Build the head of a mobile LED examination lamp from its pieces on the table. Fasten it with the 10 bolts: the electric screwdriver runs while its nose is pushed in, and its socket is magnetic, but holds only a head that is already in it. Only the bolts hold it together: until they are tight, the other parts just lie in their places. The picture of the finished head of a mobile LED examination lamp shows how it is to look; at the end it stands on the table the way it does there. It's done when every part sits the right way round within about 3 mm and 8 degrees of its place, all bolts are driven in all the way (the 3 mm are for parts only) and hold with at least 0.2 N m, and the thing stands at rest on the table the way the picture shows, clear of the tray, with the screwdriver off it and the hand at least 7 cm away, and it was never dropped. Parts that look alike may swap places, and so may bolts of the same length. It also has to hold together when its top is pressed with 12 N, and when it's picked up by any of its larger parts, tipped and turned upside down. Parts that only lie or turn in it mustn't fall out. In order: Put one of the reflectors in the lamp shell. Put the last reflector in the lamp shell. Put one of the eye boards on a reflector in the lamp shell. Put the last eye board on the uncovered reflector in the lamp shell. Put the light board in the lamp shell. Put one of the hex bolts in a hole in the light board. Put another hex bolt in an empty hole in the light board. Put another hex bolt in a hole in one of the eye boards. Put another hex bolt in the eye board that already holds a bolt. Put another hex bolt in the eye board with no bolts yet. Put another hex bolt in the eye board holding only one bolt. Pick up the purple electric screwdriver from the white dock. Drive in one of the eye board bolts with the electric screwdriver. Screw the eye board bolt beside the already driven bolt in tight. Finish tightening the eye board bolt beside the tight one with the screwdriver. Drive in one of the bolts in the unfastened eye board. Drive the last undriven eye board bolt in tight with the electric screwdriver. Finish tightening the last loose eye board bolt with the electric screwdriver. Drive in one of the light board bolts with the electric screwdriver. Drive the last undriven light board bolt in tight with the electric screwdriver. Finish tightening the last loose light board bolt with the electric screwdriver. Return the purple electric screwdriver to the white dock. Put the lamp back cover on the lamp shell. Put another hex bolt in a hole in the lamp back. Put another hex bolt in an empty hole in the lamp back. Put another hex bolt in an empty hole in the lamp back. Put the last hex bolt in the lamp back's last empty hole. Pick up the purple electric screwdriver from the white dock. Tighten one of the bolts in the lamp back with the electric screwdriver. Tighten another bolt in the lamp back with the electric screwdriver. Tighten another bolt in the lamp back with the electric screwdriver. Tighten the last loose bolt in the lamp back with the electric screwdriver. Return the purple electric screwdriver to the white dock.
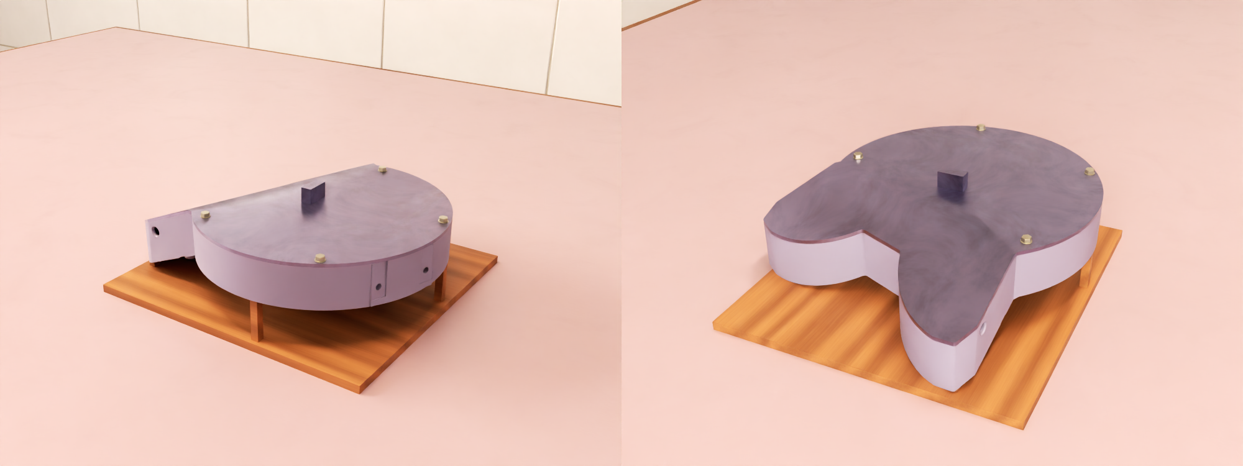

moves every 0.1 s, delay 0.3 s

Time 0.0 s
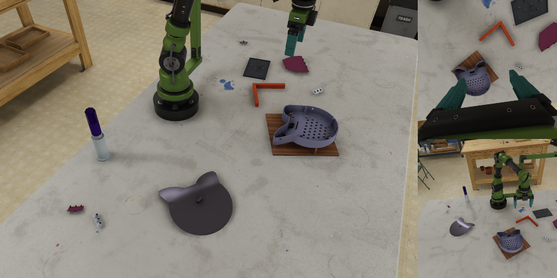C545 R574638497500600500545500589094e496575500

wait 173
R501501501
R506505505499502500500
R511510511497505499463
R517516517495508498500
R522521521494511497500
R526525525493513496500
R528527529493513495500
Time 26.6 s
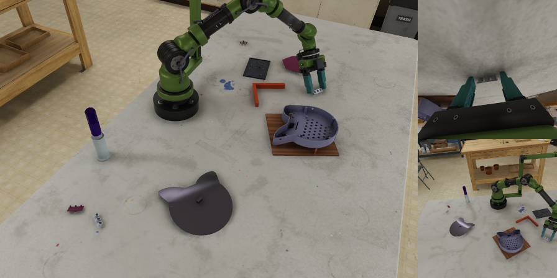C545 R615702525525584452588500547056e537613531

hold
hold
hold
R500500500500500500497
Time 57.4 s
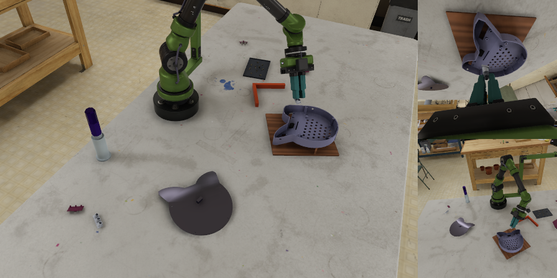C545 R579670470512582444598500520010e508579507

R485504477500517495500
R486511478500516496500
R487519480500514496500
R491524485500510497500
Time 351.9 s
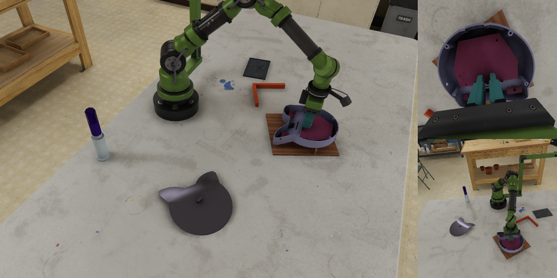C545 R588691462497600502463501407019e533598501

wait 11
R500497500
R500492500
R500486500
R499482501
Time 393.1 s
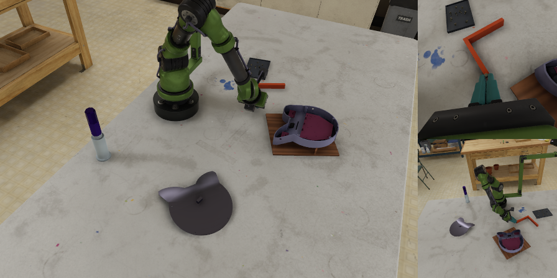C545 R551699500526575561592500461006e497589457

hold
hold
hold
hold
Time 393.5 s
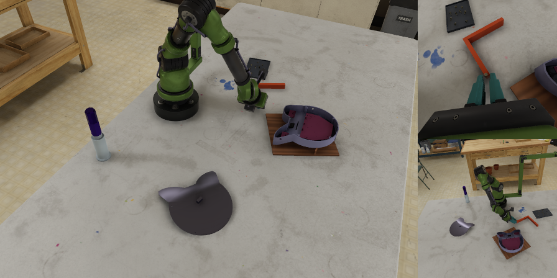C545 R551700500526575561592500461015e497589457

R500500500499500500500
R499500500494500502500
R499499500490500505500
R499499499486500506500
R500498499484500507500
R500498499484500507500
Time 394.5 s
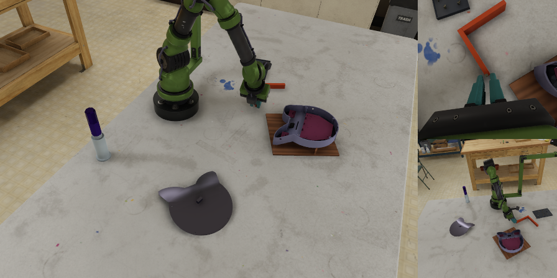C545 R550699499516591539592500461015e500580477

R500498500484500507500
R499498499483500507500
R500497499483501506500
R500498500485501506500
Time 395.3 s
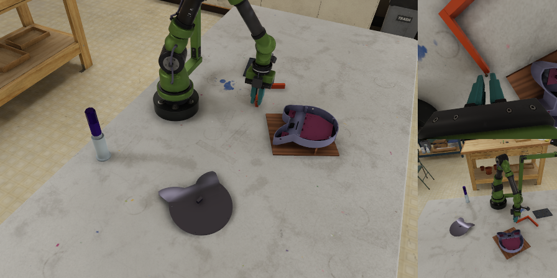C545 R550697499496600491592500461015e505578500

hold
hold
hold
hold
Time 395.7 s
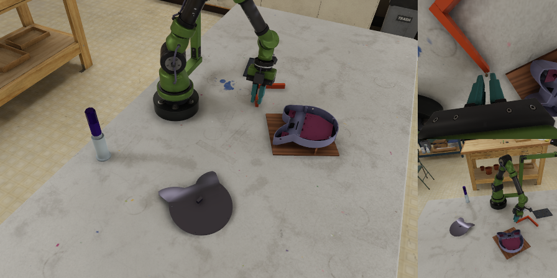C545 R550696499491597478592500461015e508579504

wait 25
R500501499
R500502499
R500502499
hold
hold
R500500500500500500492
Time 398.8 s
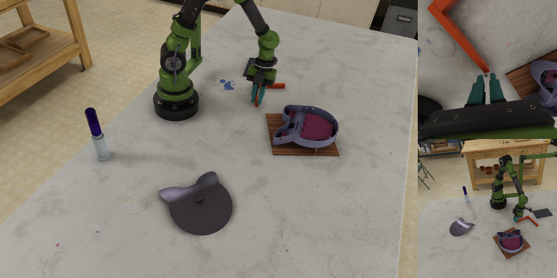C545 R550697499491597478592500461015e508579504

hold
hold
hold
R500500500500500500497
hold
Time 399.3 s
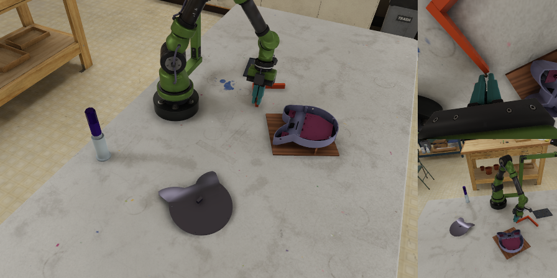C545 R550697499491597478592500461007e509580504

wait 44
R500497500
R500489500
R501480500
R503472498
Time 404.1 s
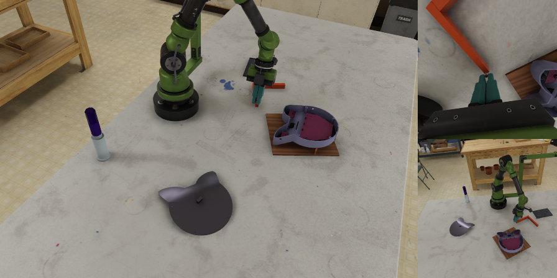C545 R550697499491597478592500461006e509580504

R508469495
R519471487500501500500
R530476480
R536483476500502499500
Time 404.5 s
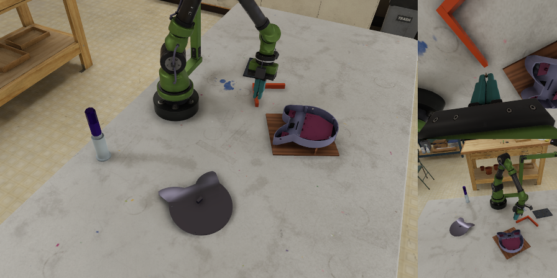C545 R551689498491597478592500461006e503577503

R538487475499502499500
R539489474499502499500
R539489474
R539489474500501499500
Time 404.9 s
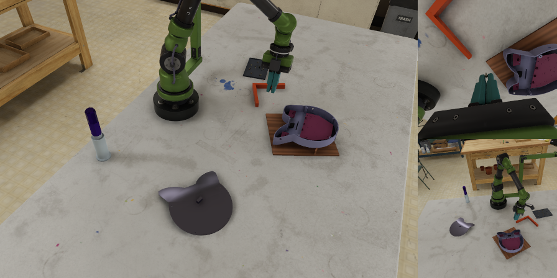C545 R562678491491597478591499459006e504577501

R537492475499502499500
R531502479
R524512485499501499500
R514520492
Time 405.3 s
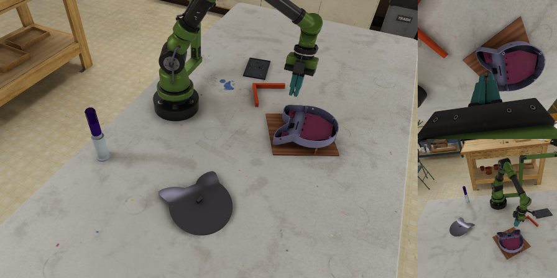C545 R580673479491597478590498457006e515583498

R505524497
R501522499
R500516500e504504495
R500508500
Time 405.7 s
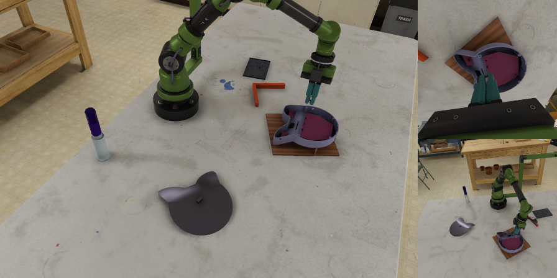C545 R590677472491597477589497455006e525590496

hold
hold
hold
hold
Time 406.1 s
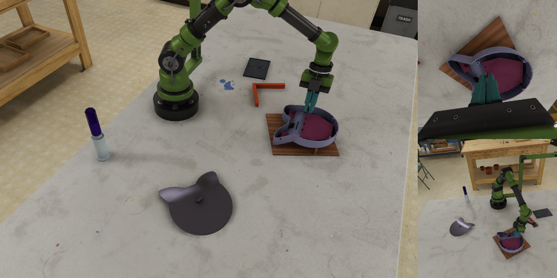C545 R590684472492597477589497455006e527592494

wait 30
R500501500
R500505500
R500509500500500499500
R500510500
R500508500
R500506500
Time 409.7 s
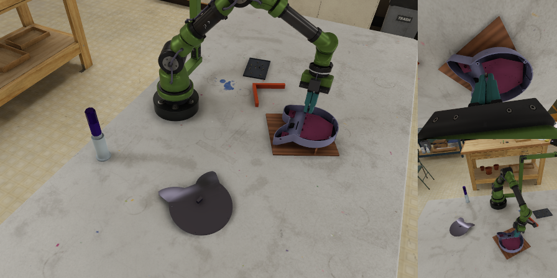C545 R590685472492597477589497455006e527592494

R500504500
hold
hold
hold
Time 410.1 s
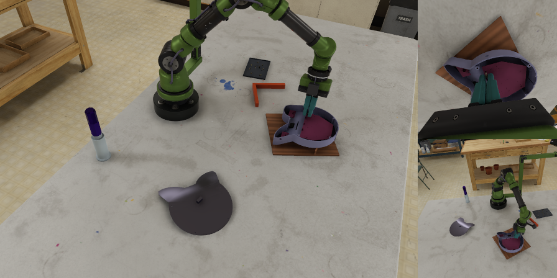C545 R590688472493597477589496455006e528593494

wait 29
R500501500
R500503500
R500503500
R500502500
hold
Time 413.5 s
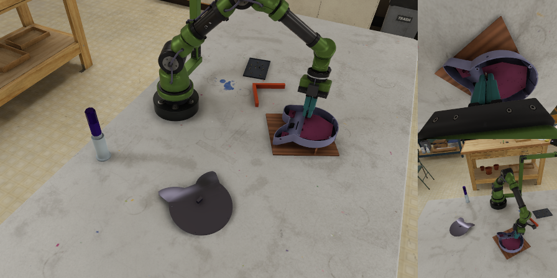C545 R590689472493597477589496455006e528593494

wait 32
R501501500
hold
R500500500500500500504
hold
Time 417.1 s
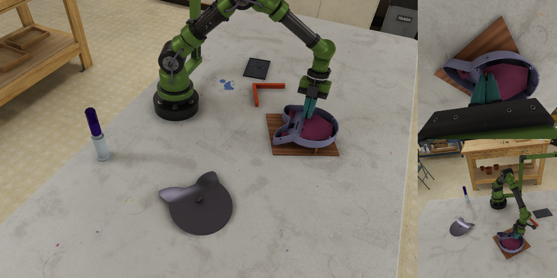C545 R590690472493597477589496455006e529594494

hold
hold
hold
hold
hold
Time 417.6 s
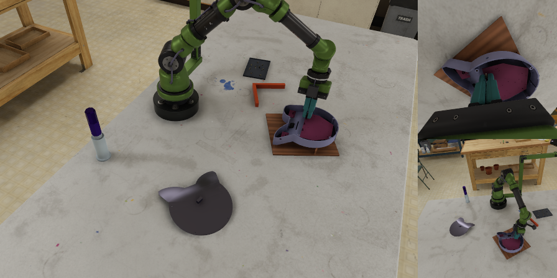C545 R591690472493597477589496455006e529594494

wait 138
R500493500
R500484500
R499475503
R497470508501499499503
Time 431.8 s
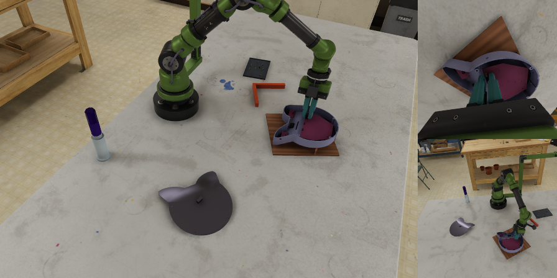C545 R591690472493597477589496455010e529594494

R494472521504497497500
R490479535506495495500
R488490544507494494500
R487499548509493494500
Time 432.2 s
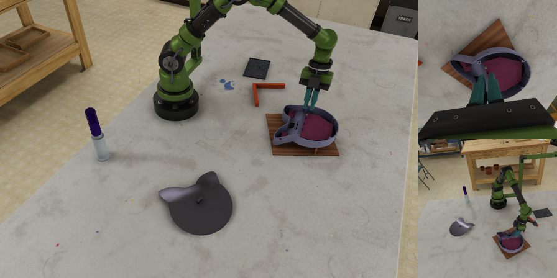C545 R590680473494597477590495456010e524590495

R486503549510493494500
R486503549510493495500
R486503549510493496500
R485503548510493497500
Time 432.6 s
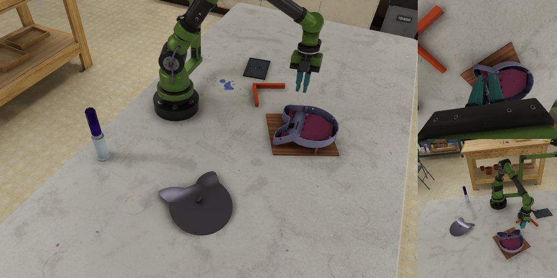C545 R586675489503599486592492462013e514582498

R485502549511494497500
R486501549511493498500
R486502548511493499500
R486502548511493500500
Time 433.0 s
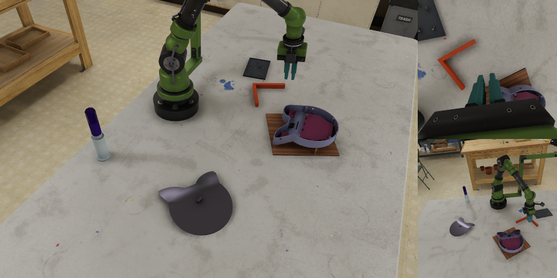C545 R579676513511599503596490472013e507579500

R486502548511493500500
R487503548512493501500
R488503548512493502500
R488504547511493503500
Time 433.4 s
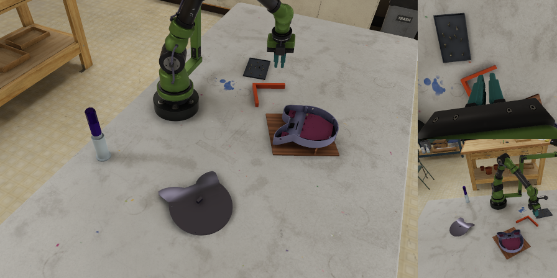C545 R573677535512597521598492481013e505578502

R490512541509494503500
R493520532507495502500
R496525521505497502500
R498526511503498501500e523514498
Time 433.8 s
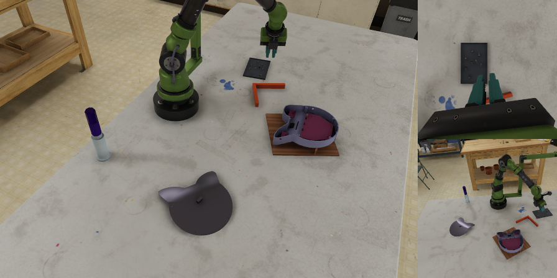C545 R568679556507592538599497490013e509580503

R499523504
R500518500
R500511499
hold
